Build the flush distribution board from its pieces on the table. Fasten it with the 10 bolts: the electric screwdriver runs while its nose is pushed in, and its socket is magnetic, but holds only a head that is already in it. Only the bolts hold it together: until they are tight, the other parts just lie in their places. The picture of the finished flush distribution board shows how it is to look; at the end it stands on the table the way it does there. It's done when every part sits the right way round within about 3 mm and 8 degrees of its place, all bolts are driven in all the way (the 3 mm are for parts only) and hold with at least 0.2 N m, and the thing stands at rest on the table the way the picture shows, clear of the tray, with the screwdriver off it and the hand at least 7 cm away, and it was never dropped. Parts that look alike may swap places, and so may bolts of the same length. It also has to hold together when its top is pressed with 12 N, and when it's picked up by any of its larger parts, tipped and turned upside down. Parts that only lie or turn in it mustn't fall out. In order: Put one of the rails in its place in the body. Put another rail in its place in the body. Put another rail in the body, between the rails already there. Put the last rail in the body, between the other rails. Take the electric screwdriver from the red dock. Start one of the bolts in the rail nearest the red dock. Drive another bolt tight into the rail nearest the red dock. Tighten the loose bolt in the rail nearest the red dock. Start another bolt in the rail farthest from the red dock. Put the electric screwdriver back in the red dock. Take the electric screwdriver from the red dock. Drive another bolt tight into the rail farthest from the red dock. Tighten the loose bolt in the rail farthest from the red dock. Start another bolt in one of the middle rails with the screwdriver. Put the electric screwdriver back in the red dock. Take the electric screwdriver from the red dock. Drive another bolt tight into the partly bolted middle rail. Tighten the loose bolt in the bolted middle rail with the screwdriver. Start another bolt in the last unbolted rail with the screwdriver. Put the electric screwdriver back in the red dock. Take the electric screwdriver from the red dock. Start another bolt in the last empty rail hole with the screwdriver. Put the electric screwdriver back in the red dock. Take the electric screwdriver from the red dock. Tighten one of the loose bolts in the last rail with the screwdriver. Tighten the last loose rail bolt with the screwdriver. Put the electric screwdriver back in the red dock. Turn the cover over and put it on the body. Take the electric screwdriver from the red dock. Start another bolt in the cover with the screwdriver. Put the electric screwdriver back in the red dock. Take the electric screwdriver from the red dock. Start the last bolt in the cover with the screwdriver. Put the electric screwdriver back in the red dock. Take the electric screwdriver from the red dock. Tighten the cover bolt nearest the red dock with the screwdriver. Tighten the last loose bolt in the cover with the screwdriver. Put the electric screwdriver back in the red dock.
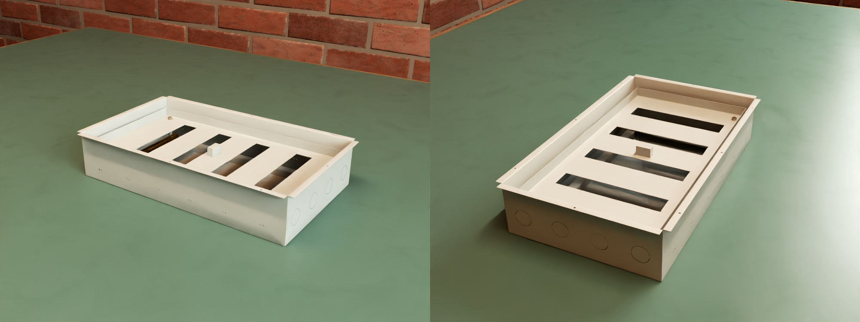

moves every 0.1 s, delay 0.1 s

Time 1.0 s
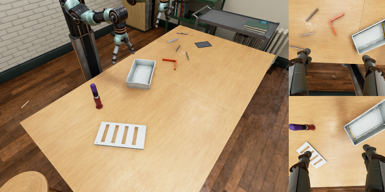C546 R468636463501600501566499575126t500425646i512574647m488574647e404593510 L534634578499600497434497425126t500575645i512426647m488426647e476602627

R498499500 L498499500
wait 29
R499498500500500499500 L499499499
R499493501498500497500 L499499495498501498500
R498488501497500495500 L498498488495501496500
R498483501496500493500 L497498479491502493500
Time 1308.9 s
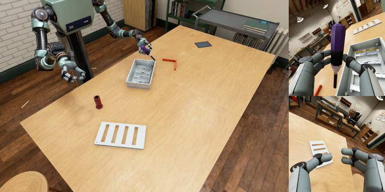C546 R415638412560535428446452431020t500481629i512518631m488518631e328665489 L502672537530514406419555483024t500521646i512480647m488479646e427683645

L477486476491509520500
L473490476492510521500
L469493477493511521500
L468497479495512518500
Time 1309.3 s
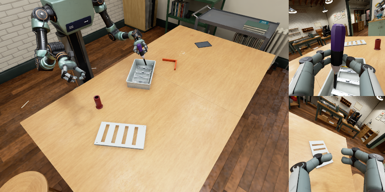C546 R415638412560535428446452431020t500481629i512518631m488518631e328665489 L491667525512508401404525490024t500521645i512479647m488479646e426684635

L470503482496512515500
L474511486497510513500
L482521492499507509500
L489526496499504505500
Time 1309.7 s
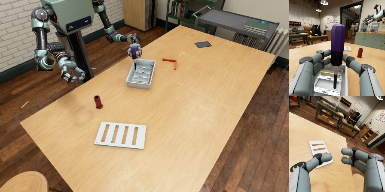C546 R415638412560535428446452431020t500481629i512518631m488518631e327665489 L478670518495504400400503505024t500521645i512479647m488479646e422685627

L495524498
L499519500
L500511501
L500504501
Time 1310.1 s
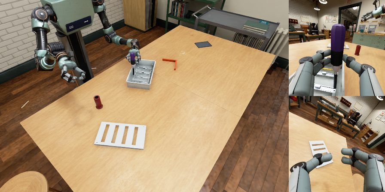C546 R415638412560535428446452431020t500481629i512518631m488518631e327665489 L477681517493503400400500507024t500521645i512479647m488479646e419686626

L499500501t500476490
hold
hold
hold
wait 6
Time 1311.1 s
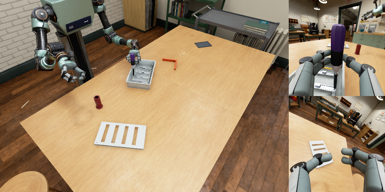C546 R415638412560535428446452431020t500481629i512518631m488518631e327665489 L476681517493503400400500507024t500521646i512479647m488479646e419686626

hold
hold
hold
hold
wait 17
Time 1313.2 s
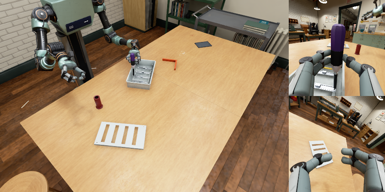C546 R415638412560535428446452431020t500481629i512518631m488518631e327665489 L476681517493503400400500507024t500521646i512479647m488479646e419686626

hold
hold
hold
hold
hold
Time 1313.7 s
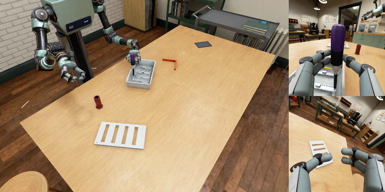C546 R415638412560535428446452431020t500481629i512518631m488518631e327665489 L476681517493503400400500507024t500521646i512479647m488479646e419686626

L500499501
L500500501
L500501501
L500501501
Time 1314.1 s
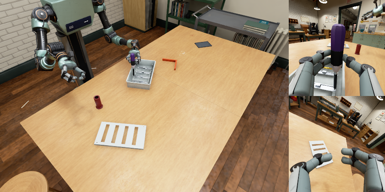C546 R415638412560535428446452431020t500481629i512518631m488518631e327665489 L477682517493503400400500507024t500521646i512479647m488479646e419686626

L500501501
L500501501
hold
L499500501
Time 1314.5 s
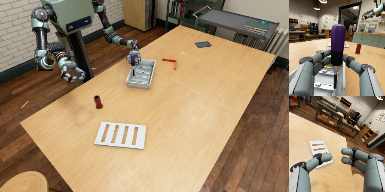C546 R415638412560535428446452431020t500481629i512518631m488518631e327665489 L477683517493503400400500507024t500521646i512479647m488479646e419686626

L499499501
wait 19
Lm500517494
hold
hold
hold
hold
hold
hold
hold
hold
hold
hold
hold
hold
hold
hold
hold
hold
L499500502
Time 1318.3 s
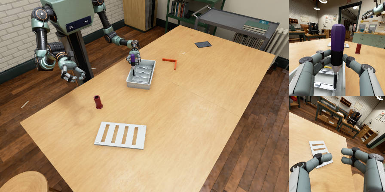C546 R415638412560535428446452431020t500481629i512518631m488518631e327665489 L477683516493503400400500507024t500521646i512479647m488479646e419686626

L499501502
L500501501
L500500501
hold
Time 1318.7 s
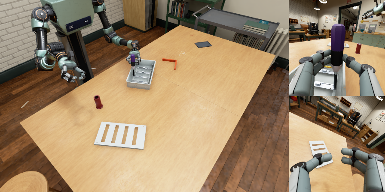C546 R415638412560535428446452431020t500481629i512518631m488518631e327665489 L477684517493503400400500507024t500521646i512479647m488479646e419686626

hold
hold
hold
hold
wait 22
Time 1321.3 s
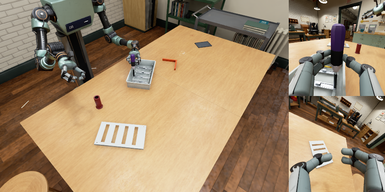C546 R415638412560535428446452431020t500481629i512518631m488518631e328665489 L477684517493503400400500507024t500521646i512479647m488479646e419686626

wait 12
L499501501
L499502501
L500504501
L500505501
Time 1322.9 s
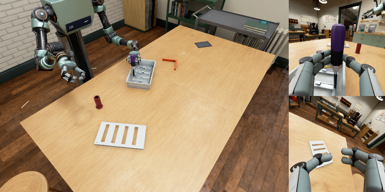C546 R415638412560535428446452431020t500481629i512518631m488518631e328665489 L477684517493503400400500507024t500521646i512479647m488479646e419686626

hold
L499504501
L499504502
hold
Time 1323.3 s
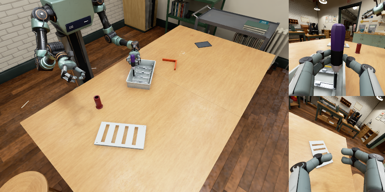C546 R415638412560535428446452431020t500481629i512518631m488518631e328665489 L477685517493503400400500507024t500521646i512479647m488479646e419686626

hold
hold
L500503501
hold
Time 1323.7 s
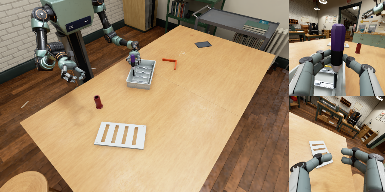C546 R415638412560535428446452431020t500481629i512518631m488518631e328665489 L477685517493502400400500507024t500521646i512479647m488479646e419686626

L500503501
hold
hold
hold
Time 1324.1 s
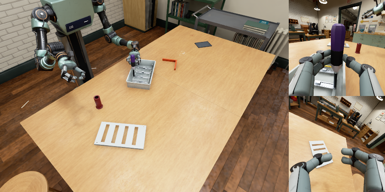C546 R415638412560535428446452431020t500481629i512518631m488518631e328665489 L477685517493503400400500507024t500521646i512479647m488479646e419686626

hold
hold
L499501501
L499500501
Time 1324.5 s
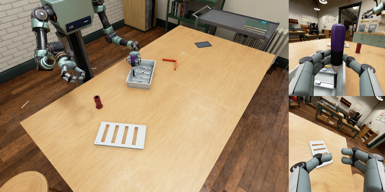C546 R415638412560535428446452431020t500481629i512518631m488518631e328665489 L477685517493503400400500507024t500521646i512479647m488479646e419686626

L499498500
L500497500
hold
hold
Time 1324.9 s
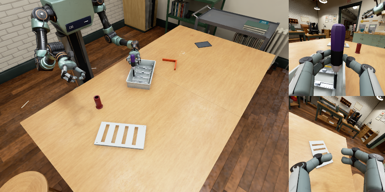C546 R415638412560535428446452431020t500481629i512518631m488518631e328665489 L477684517493503400400500507024t500521646i512479647m488479646e419686626

hold
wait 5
L499499501500499500500
L499499501500497500500
L498499501500496500500
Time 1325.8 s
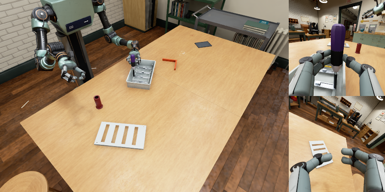C546 R415638412560535428446452431020t500481629i512518631m488518631e328665489 L477684517494503400400500506024t500521646i512479647m488479646e419686626

L498499501500496500500
L499498501
L500498501500501500500
L501498500500503500500
